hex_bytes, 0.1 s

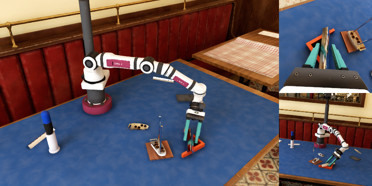R 238 776 844, -23 70 -68, -97 -17 15, 41. Camera 804, 0 52 85, 100 0 0

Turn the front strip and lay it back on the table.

80080080080080080088D
